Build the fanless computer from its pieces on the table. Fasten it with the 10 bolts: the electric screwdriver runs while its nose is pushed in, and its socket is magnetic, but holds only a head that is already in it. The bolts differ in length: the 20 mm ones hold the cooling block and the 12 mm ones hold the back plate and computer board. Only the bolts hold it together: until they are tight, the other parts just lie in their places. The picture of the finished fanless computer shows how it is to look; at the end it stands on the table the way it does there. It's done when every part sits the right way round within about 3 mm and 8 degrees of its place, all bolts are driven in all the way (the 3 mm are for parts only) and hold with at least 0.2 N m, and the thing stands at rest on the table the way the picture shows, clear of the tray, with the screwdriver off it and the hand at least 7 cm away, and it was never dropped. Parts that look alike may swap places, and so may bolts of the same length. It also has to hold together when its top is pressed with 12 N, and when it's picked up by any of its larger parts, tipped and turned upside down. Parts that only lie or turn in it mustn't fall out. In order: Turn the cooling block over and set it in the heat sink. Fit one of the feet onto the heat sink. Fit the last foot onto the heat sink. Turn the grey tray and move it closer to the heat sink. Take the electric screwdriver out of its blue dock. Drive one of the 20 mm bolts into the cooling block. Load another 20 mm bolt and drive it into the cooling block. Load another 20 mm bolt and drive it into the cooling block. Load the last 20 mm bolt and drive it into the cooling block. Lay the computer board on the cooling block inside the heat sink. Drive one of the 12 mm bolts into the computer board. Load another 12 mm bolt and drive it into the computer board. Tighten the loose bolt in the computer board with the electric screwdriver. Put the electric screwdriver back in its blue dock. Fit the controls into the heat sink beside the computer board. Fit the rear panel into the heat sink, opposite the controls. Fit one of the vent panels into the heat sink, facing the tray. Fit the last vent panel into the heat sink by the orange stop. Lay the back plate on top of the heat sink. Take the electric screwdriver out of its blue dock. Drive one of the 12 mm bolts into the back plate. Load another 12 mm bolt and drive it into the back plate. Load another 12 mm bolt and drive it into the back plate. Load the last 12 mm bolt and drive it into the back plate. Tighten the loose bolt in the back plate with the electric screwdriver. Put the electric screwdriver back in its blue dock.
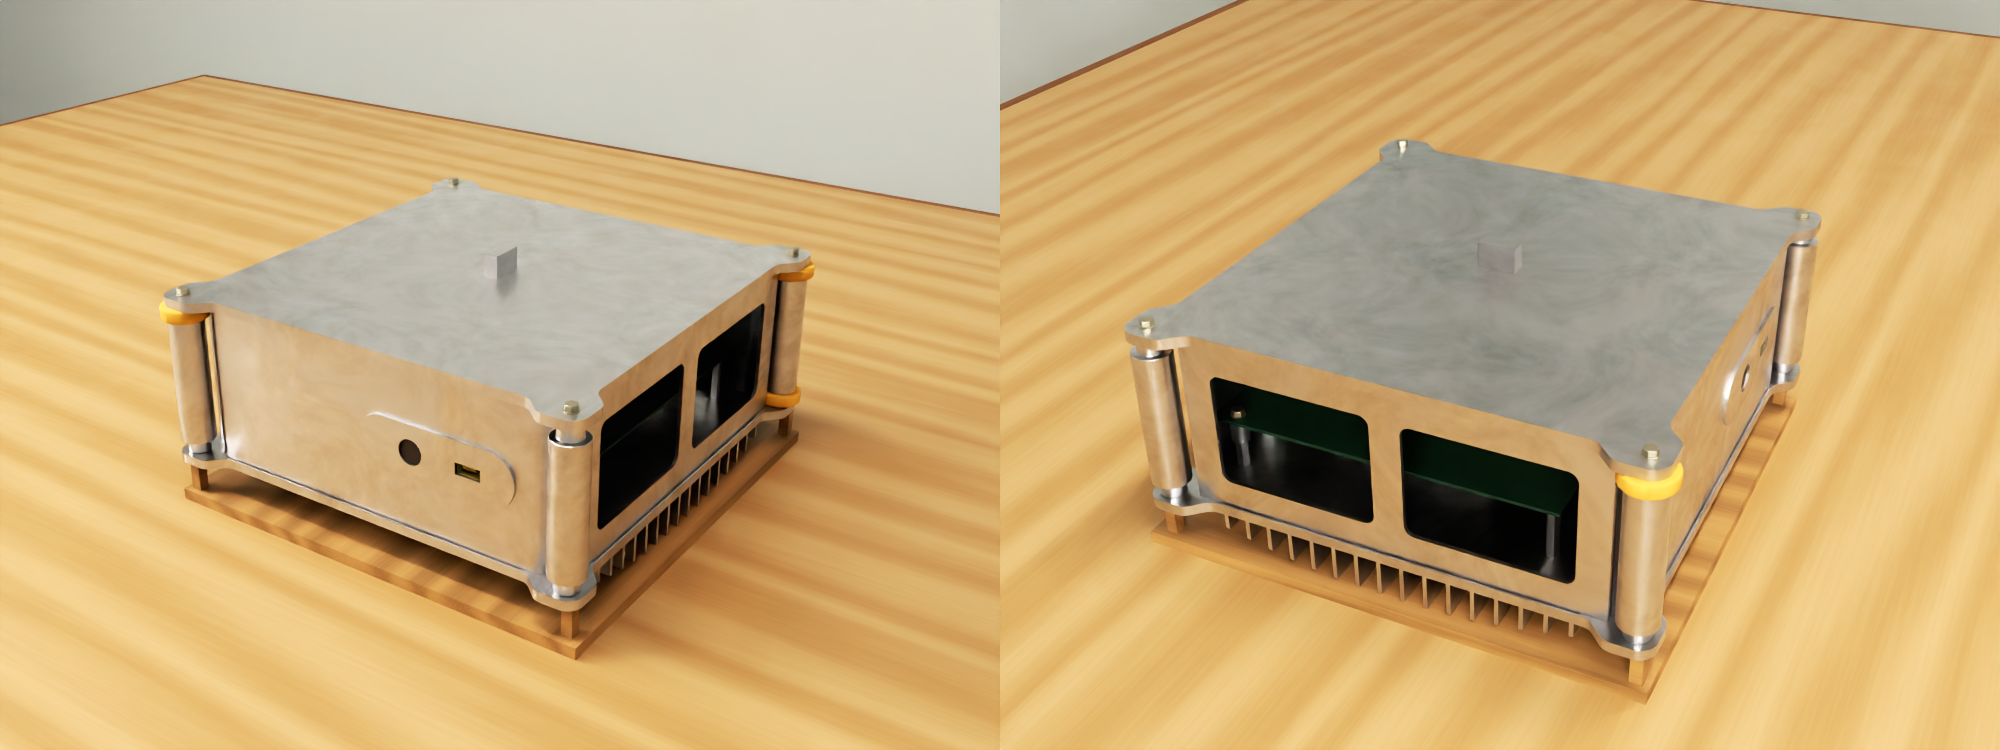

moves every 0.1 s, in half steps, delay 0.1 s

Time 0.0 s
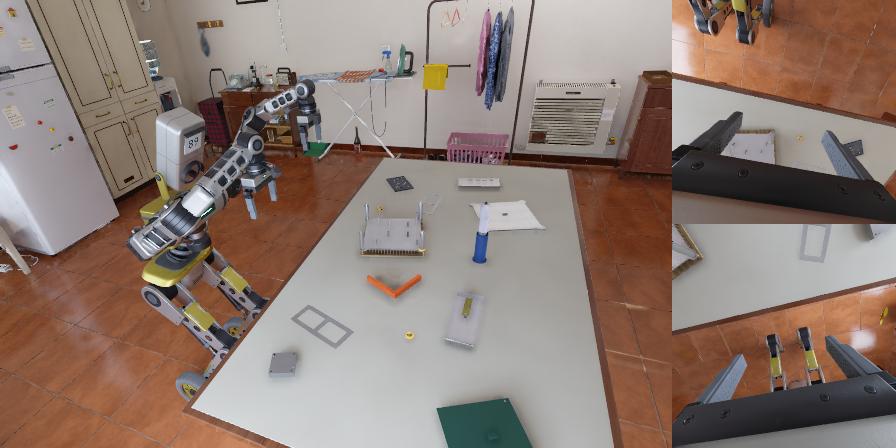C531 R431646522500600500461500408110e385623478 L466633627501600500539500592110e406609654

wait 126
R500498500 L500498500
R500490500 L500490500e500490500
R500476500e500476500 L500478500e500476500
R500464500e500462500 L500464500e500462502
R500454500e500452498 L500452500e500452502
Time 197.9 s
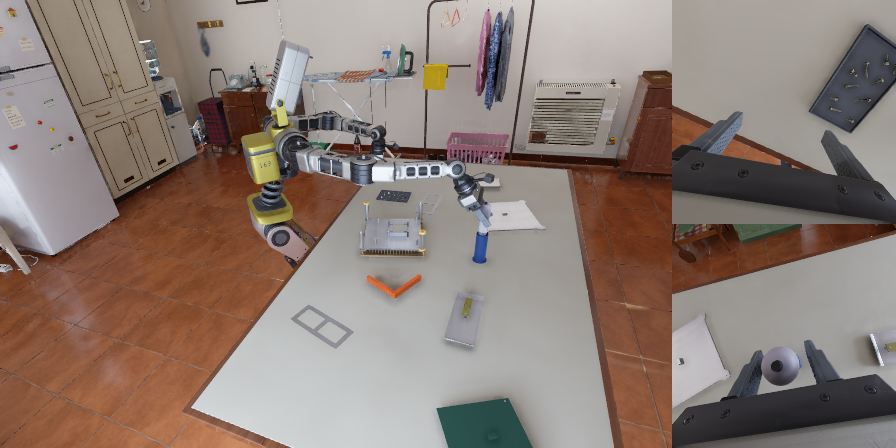C531 R614678529553582478461500408056e513629544 L536704692499600501488500401110e479642734

R500500500500500500460
R500500500500500500460
R500500500500500500461
hold
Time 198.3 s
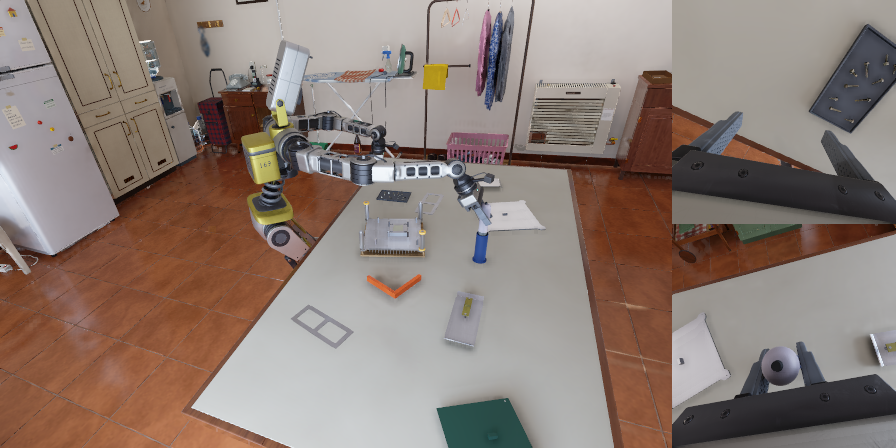C531 R614678529553582478461500408035e513629544 L536704692499600501488500401110e479642734

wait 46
R500498500
R500480500
R500456500
R500428502
R500412502
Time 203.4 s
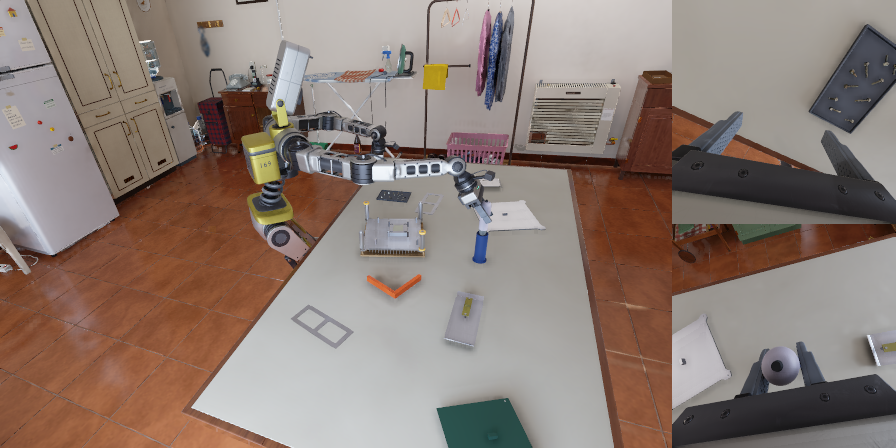C531 R614674528552582478461500408035e513628544 L537704692499600501488500401110e479642734

R502406500
R502406498
R497406506
R488412517
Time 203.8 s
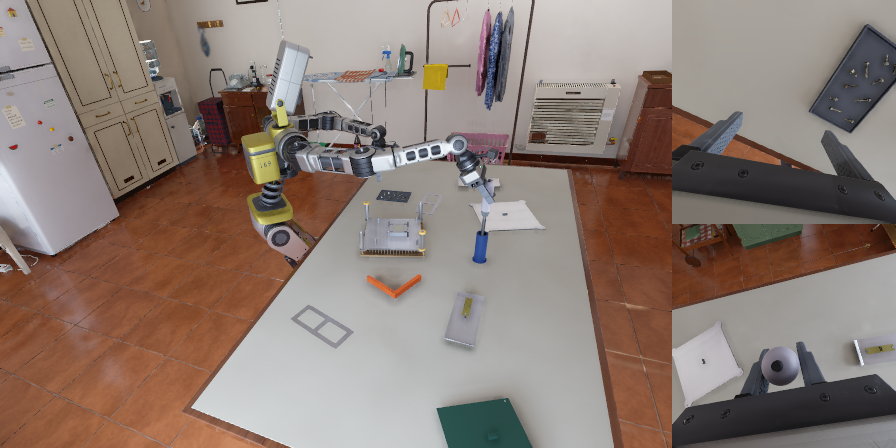C531 R614655528552582478461500408035e514622546 L537704692499600501488501401110e479642734

R470444543
R454478565
R441496576e457508452
R436500584
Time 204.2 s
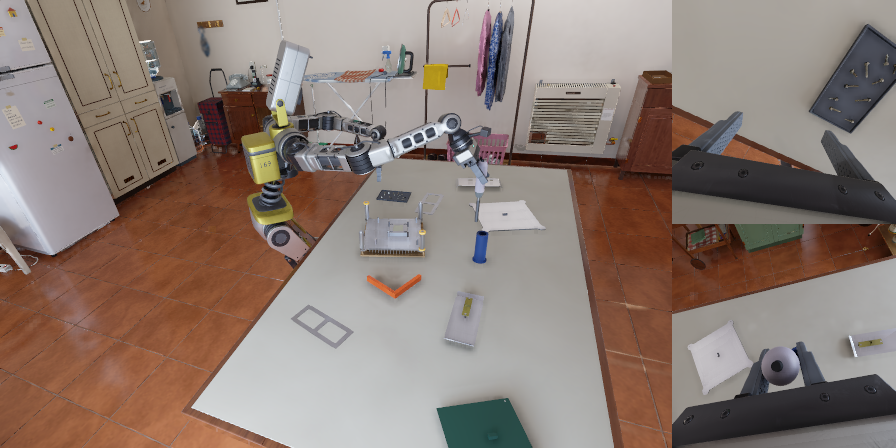C531 R608642537553582477461499408035e511619543 L536704692499600501488500401110e479642734

R434502589
R434506589
R434500589
R434498589
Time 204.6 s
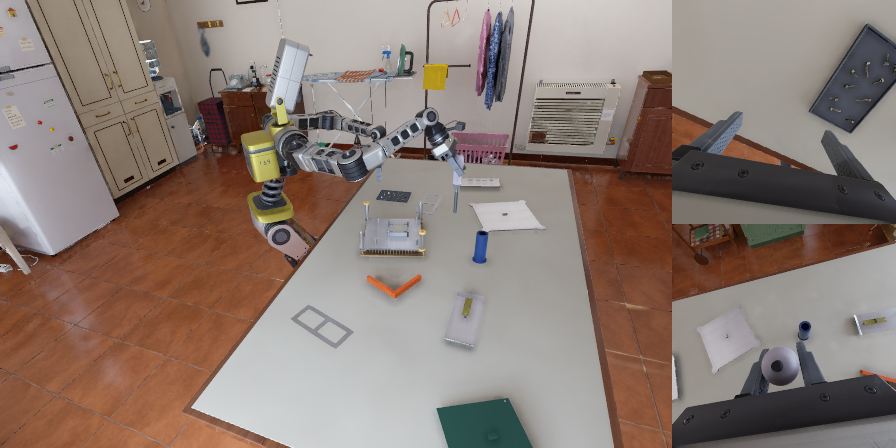C531 R594642555553582477461500408035e504621536 L536704692499600501488500401110e479641733

R436500586
R438502586
R438504586e509488511
R438504586
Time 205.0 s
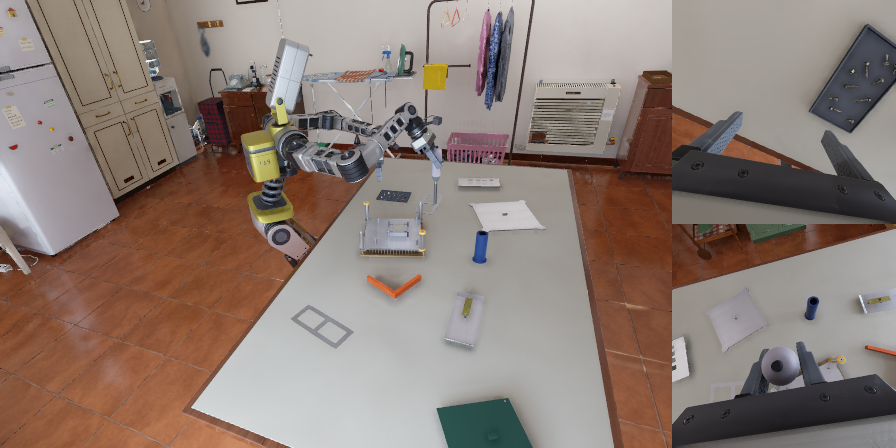C531 R581642573553582477461500408035e504621536 L536704692499600501488500401110e479641733

R436502586
R436502588
R434502589
R434500590
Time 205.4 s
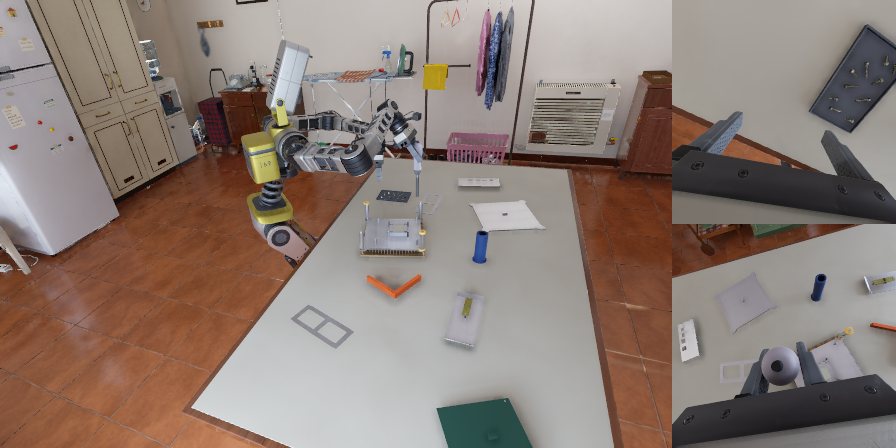C531 R567643591553582478461500408035e508617541 L536703692499600501488501401110e479641734

R434500589e535464553
R434500587e527450558
R437500582e520436560
R445500575e510428563
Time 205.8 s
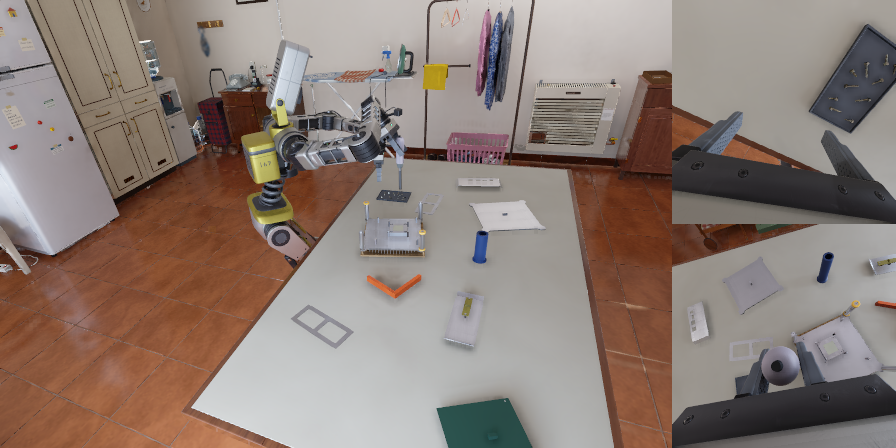C531 R553643610553582478461500408035e515609552 L537704692499600501488501401110e479642734

R457500560e501436552
R470500541e496454539
R484500522
hold
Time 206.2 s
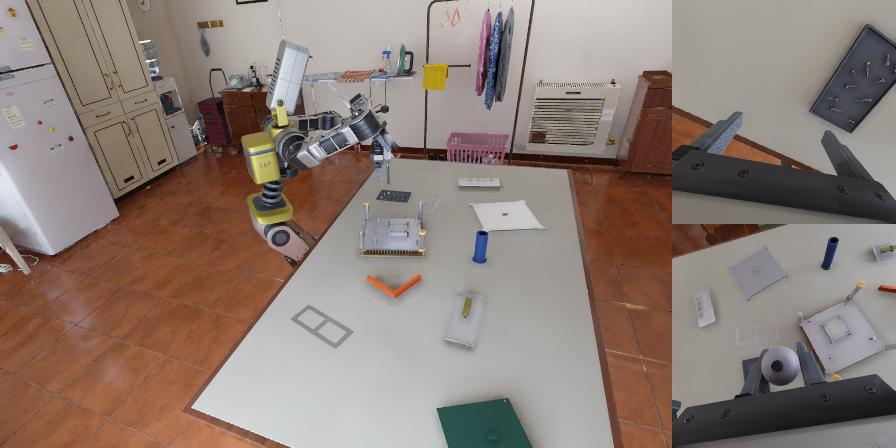C531 R544643623553582477461500408035e516597563 L536704692499600501488500401110e479642734

hold
hold
hold
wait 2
R500498498 L500500498 B500500497
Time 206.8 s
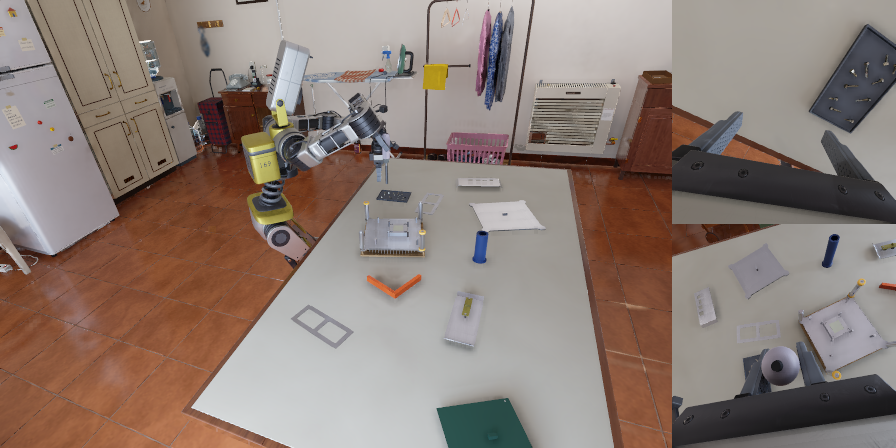C531 R543643624553582478461500408035e516596564 L536704692499600501488500401110e479642734

R497498490500502500500 L503500492500502500500 B502500486
R496498474500506500500 L510500475500506500500 B503500470
R492498457500510500500 L518500456500510500500 B505500454
R487500449500512500500e480506462 L517500446500514500500 B506500442
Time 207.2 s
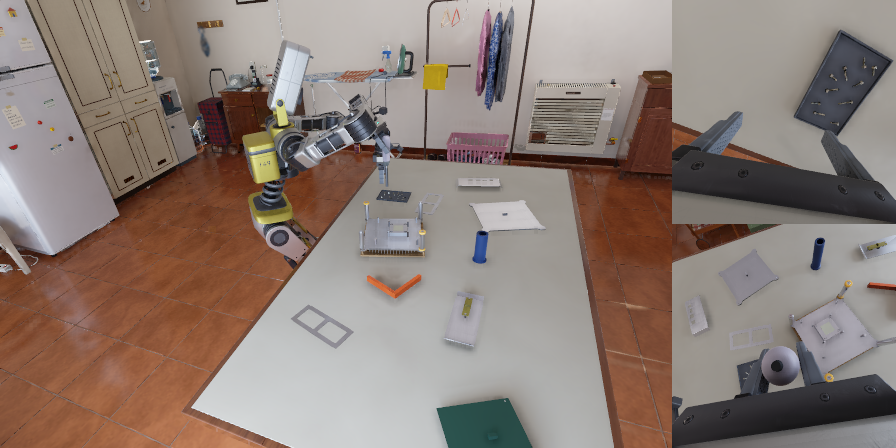C531 R542643614550582473453500412035e513597558 L542704682499600500480500402110e484642730

R486498453500512500500 L513500451500512500500 B508499434
R487498465500510500500 L508500461500510500500 B508499432
R490500479 L504500476 B507500434
R495498494 L500498496 B506500440
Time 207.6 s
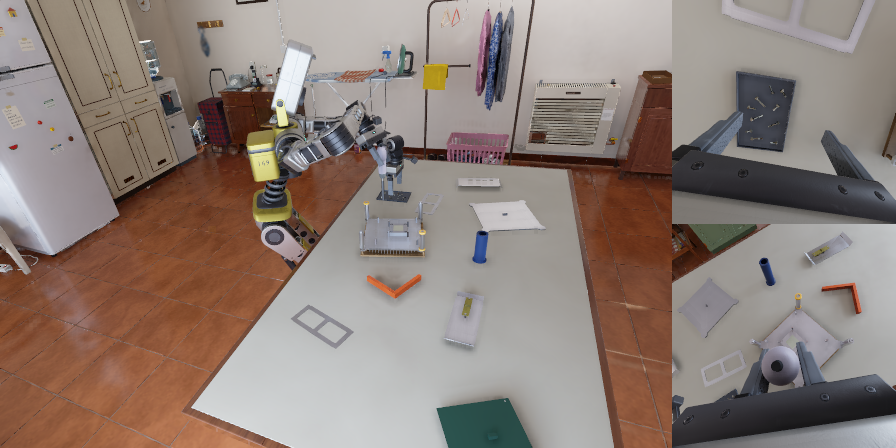C531 R533643583541582461431500428035e494598538 L552704650499600501453500412110e505642707

R503496512500498500500 L499498512500498498500 B505500450
R514498525500494500500 L501500528500494498500 B504500464
R521500536498490500500 L502500542500490500500 B502500480
R528498544498488500500 L501500554500486500500
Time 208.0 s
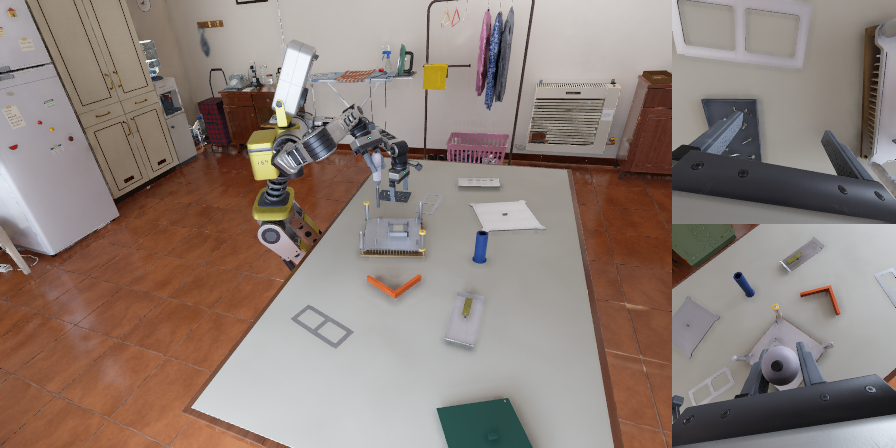C531 R528643573537582456424500435035e480598530 L554704637500600501444501417110e516642697

R528496544500488500500 L501500552500488500500
R519498532502490498500 L500500540500492500500
R510498517 L498500520500494500500
R503498506500498500500 L499500506
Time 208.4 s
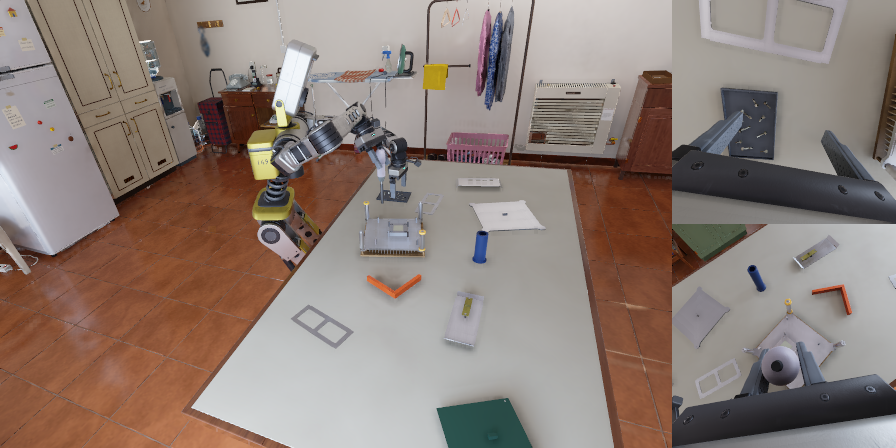C531 R533643580540582459429500430035e485596535 L554704646500600501450501413110e517641706

R500498504 L500500504
hold
R500498500
hold
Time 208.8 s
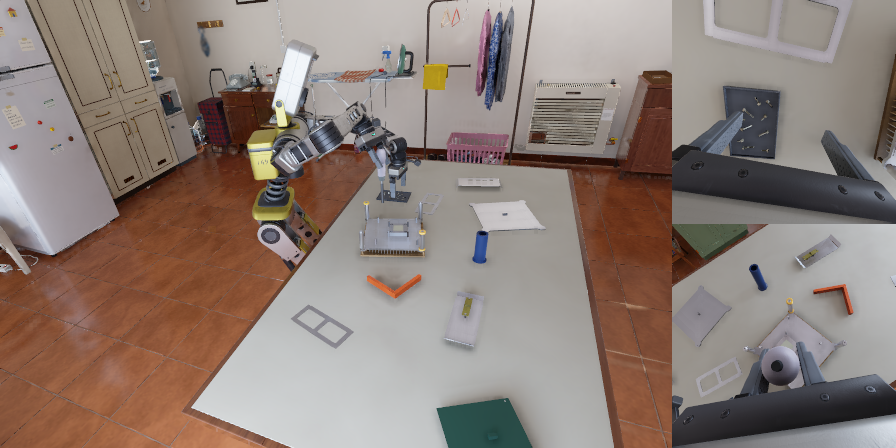C531 R533643581540582459429500430035e486596536 L554704647500600501451501413110e516641707

hold
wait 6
L500500500500500500487
L499498510500510500500
L496496524500526500473
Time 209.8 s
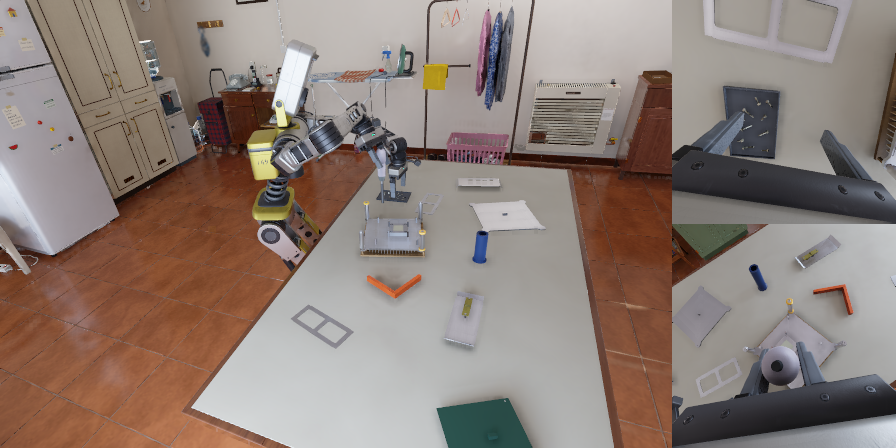C531 R533643581540582459429500430035e486596536 L554704646500600501451501413097e516641707

L494492545500546500500
L491488559500564500471
L492484569498574502500
L493482571498576502475
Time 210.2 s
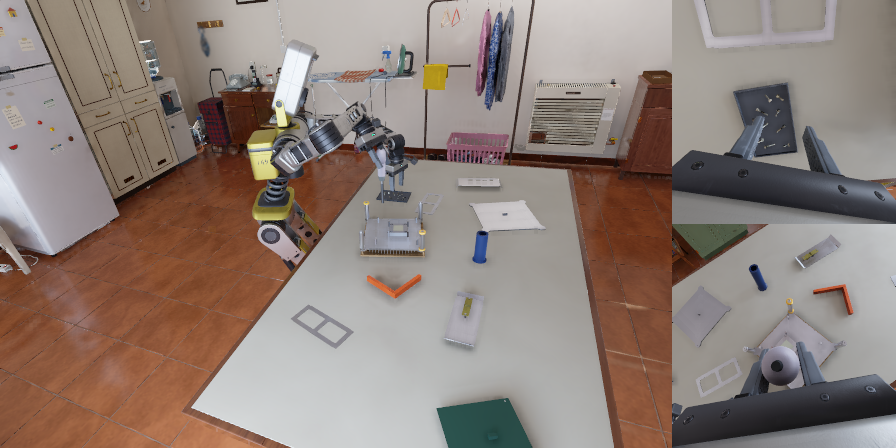C531 R533643581540582459429500430035e486596536 L553702655500600501426501433042e515640716

L494484569500574500500
L494488565500572500492
L497490551500556502500
L497492532500538502500
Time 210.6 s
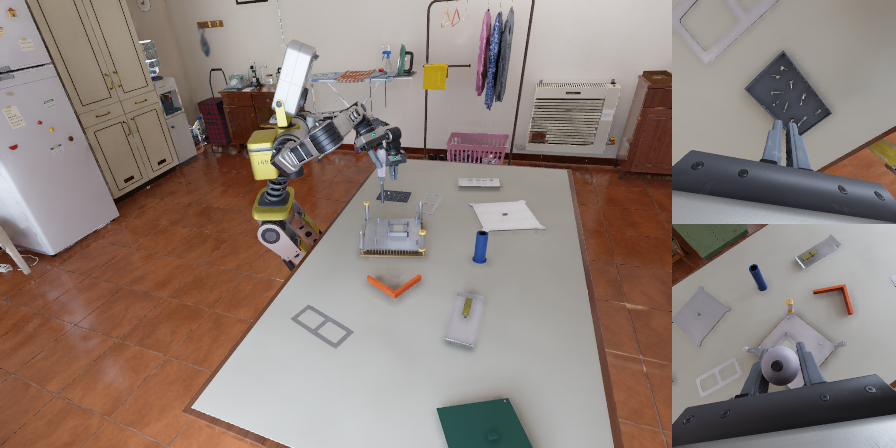C531 R533643581540582459429500430035e486596536 L551699668500600500403500475008e510638729

L498496516500522500500
hold
hold
hold
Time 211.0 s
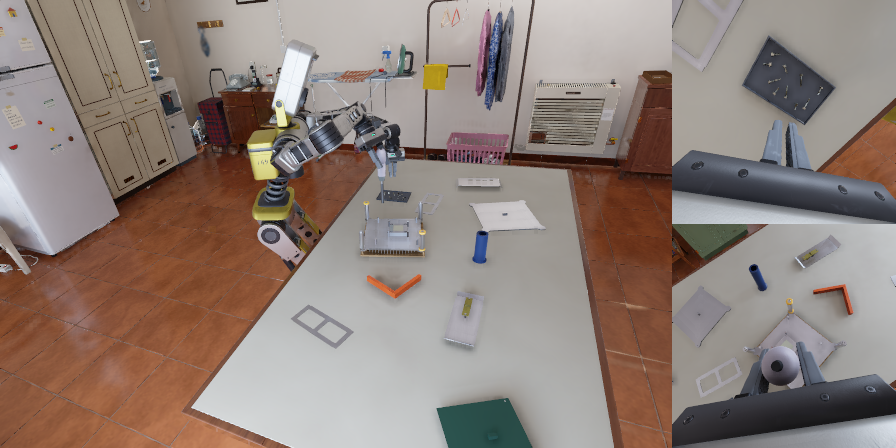C531 R533643581540582459429500430035e486596536 L551698674500600500400500501007e509637733

hold
hold
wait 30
L495508488500492500500
L489518473500484500500
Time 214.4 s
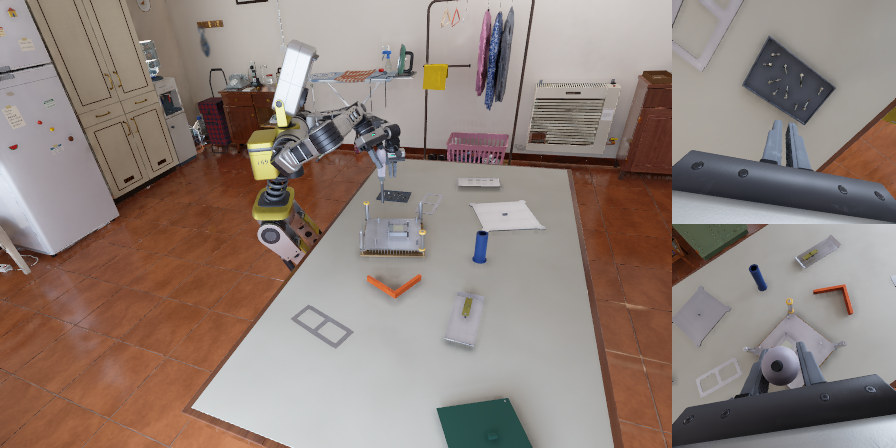C531 R533643581540582459429500430035e486596536 L551698674499600500400499500007e509637732

L482530455500476500500
L477538446500472500500
L478534454500476500500
L485522469500484500500
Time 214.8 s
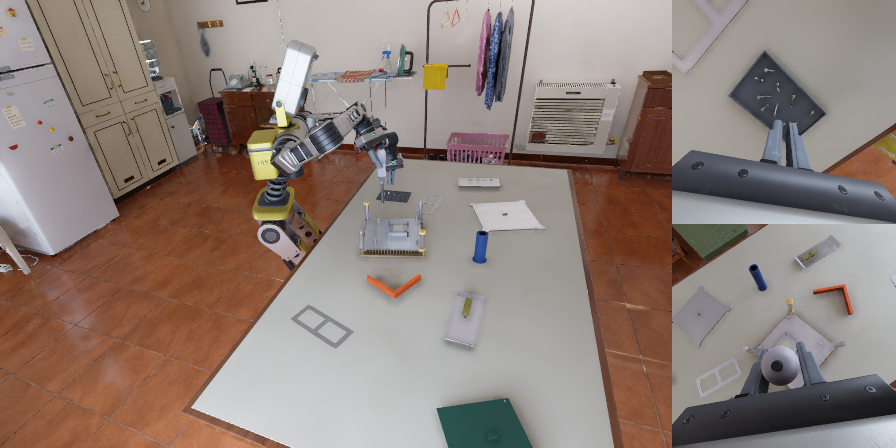C531 R533643581540582459429500430035e486596536 L547705664499600500402499482007e511640727

L493510485500492500500
hold
hold
hold
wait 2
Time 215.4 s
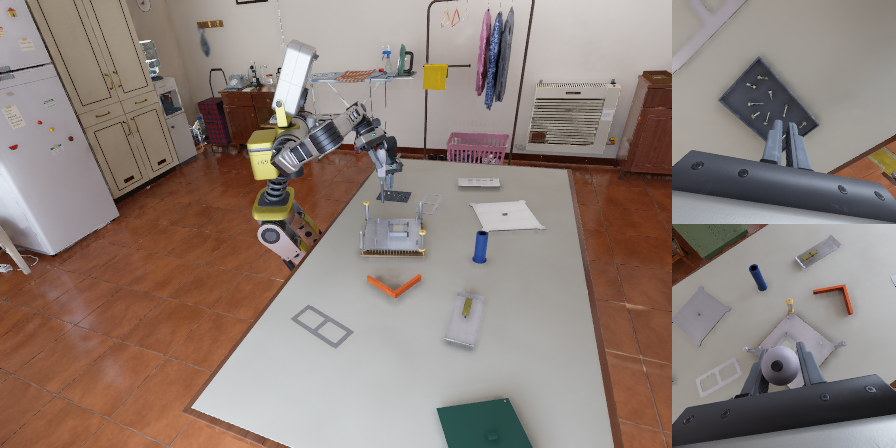C531 R533643581540582459429500430035e486596536 L545706662499600500403499477007e512642724

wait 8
L500504500
L502514496500498500500
L503526494
L501538494500498500500
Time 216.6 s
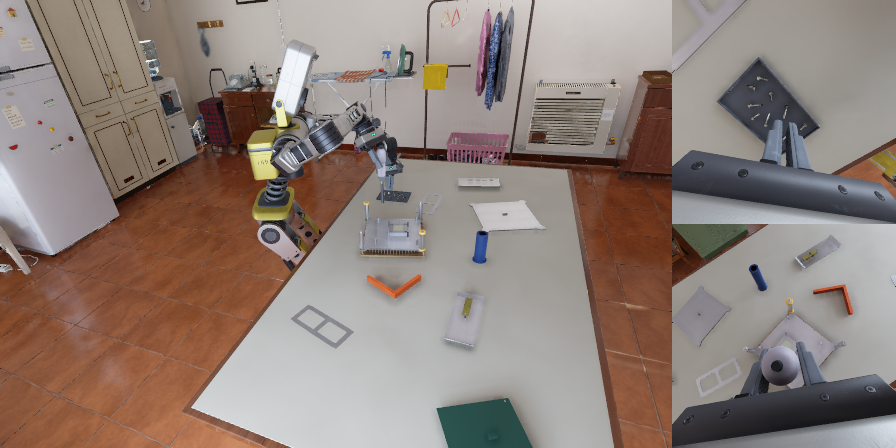C531 R533643581540582459429500430035e486596536 L546708661499600500403499476007e512643724

L500542496500498500500
L500534500
L500524500
L500516500
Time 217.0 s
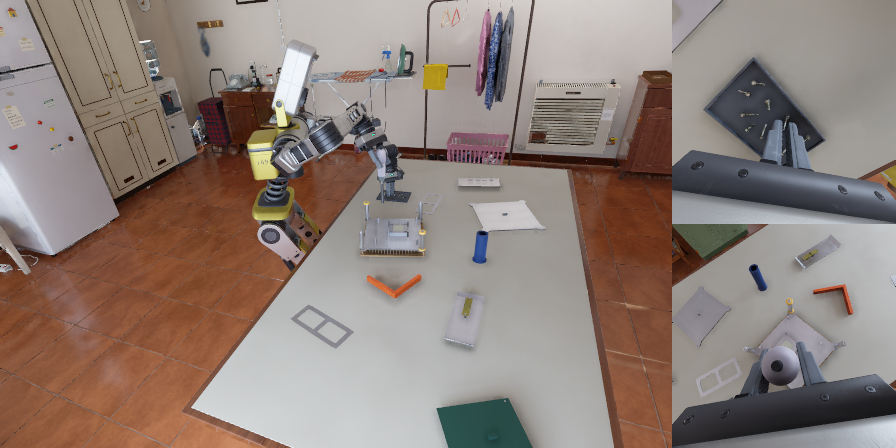C531 R533643581540582459429500430035e486596536 L546716661499600500403499475007e512647722

L498510500
hold
L500502500
L500502500500500500497
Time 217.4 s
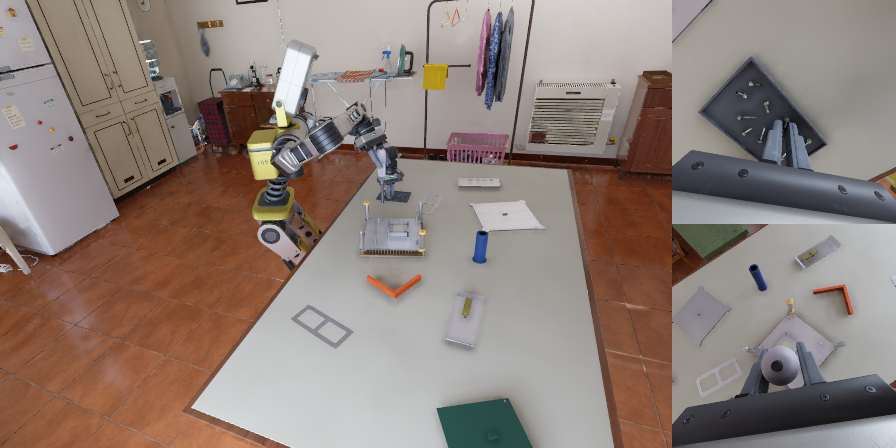C531 R533643581540582459429500430035e486596536 L546718661499600500403499475007e511648722

hold
hold
hold
L500502500500500500497
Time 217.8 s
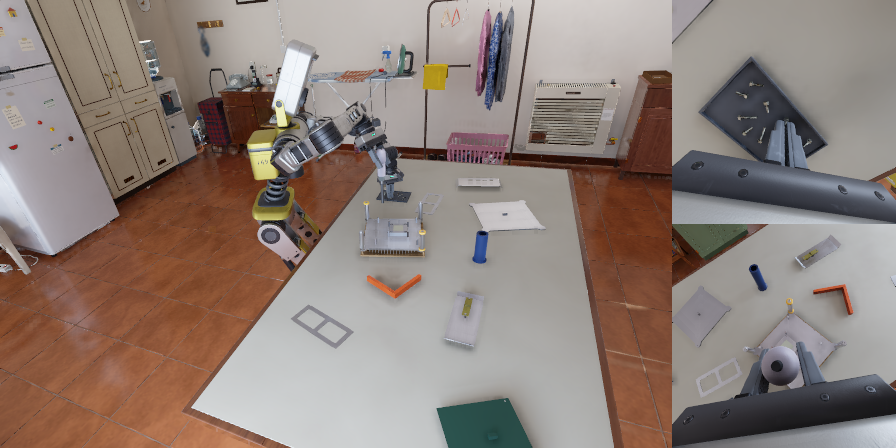C531 R533643581540582459429500430035e486596536 L546718661499600500403500475002e511648722

hold
hold
L498502500500500500506
hold
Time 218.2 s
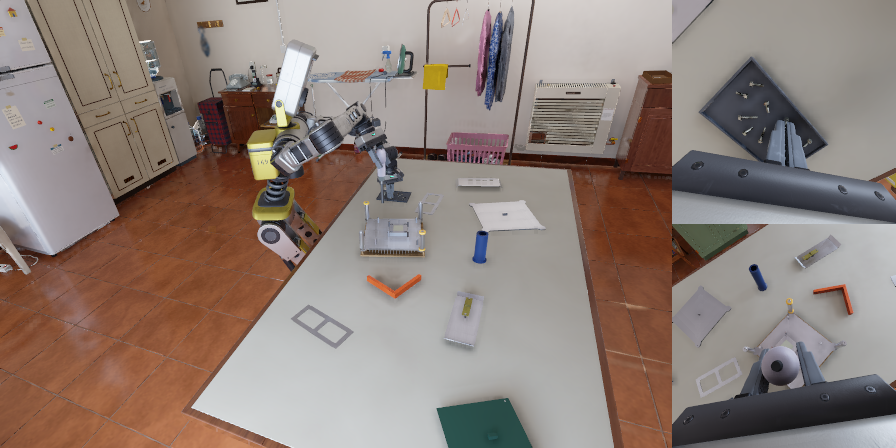C531 R533643581540582459429500430035e486596536 L546718661500600500403500475002e511648722

hold
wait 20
R503498512500496500500 L498488498498500502500
R509498529500490502500 L497466494494502503500
R517498555500480502500 L501458484474508504500
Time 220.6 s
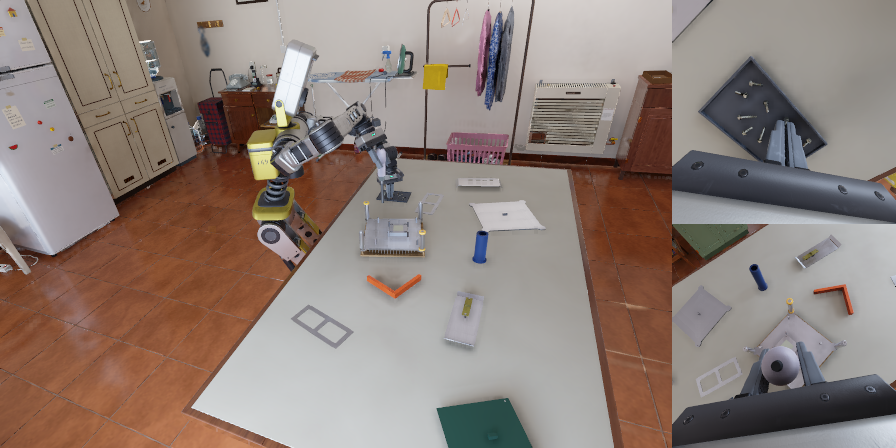C531 R534643582541582460430500429035e486596536 L546717660499600500403499475002e511648722

R523500578502472502500 L501468470446514507500
R529500594502466500500 L498478458430518508500
R531500598502464500500 L498480456424520505500
R533500597500464500500e533490557 L500480456422520503500
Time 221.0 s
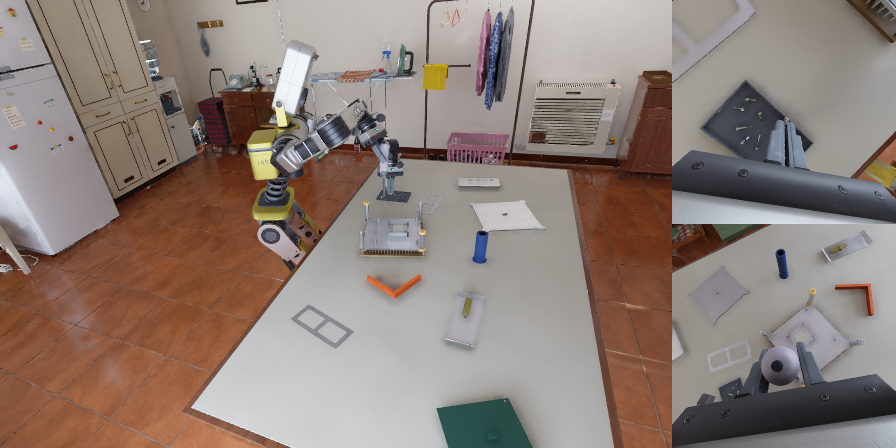C531 R538643597546583468444499417035e493594545 L545710654493594467402488486002e507650730

R537500597500464498500 L500478458422516501500
R532510585500468496500 L500476460421514497500
R522526566500476498500 L500474462421512495500
R510536539500486498500 L498472460423510493500
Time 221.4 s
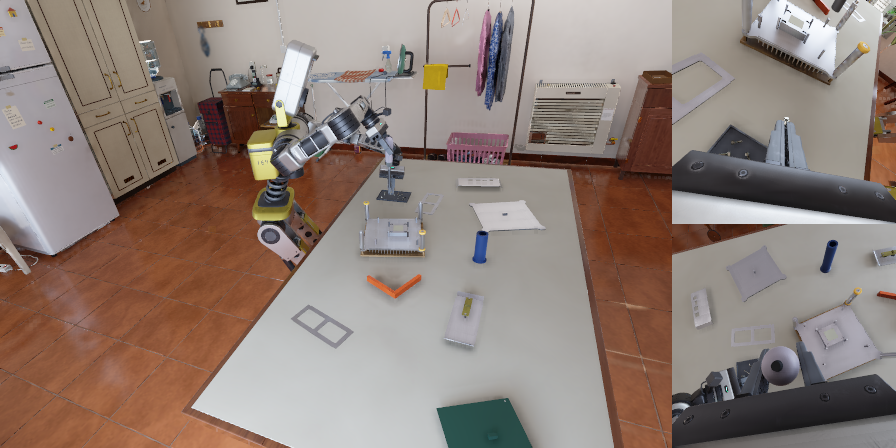C531 R546644617554582481467500406035e501593557 L545705645485561422401486507002e499664734

R503536516 L498472458423508493500
R500524502502498500500 L495476450437504494500
R498510500 L490484439461502496500
L490490441482502498500
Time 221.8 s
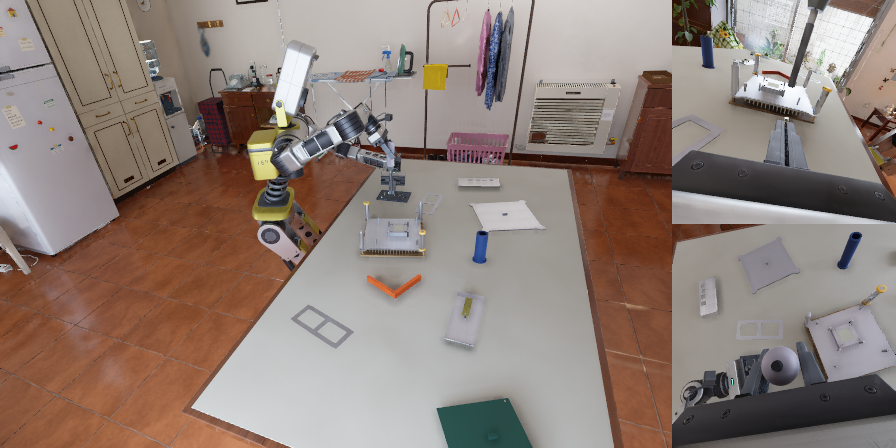C531 R547651622555582485473500404035e504596560 L545699636482513402402497517002e493679725

L492494455
R500498500 L496498474
hold
hold
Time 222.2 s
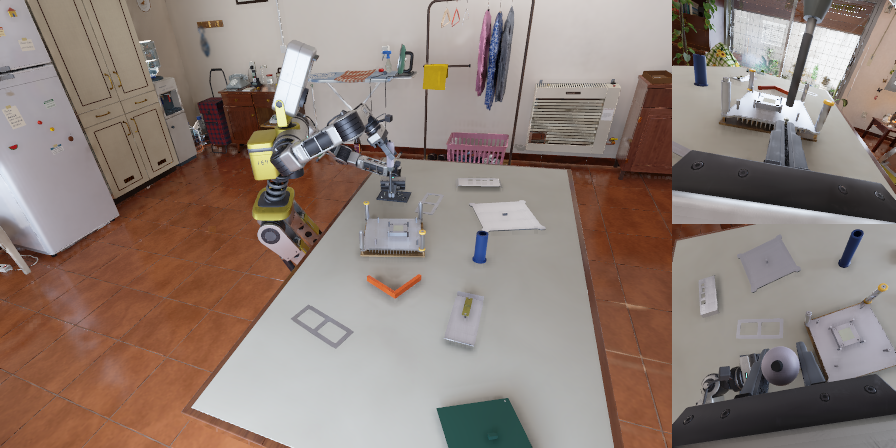C531 R547651622555582485474500404035e504596560 L544698626482505402402500518002e493682718

hold
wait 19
R500498502
R499500508
R499500514
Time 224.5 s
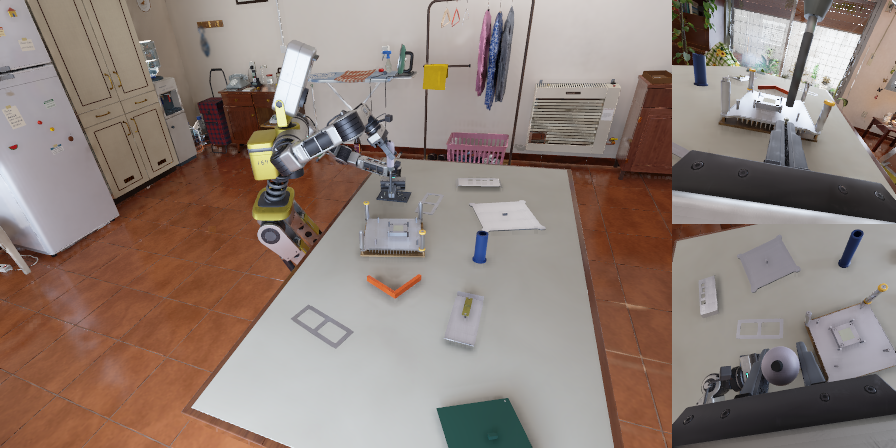C531 R547651622555582485473500404035e504596560 L544698626482506402402500518002e494682718

R501500516
R503504514
R503510510
R501514506 L500498500
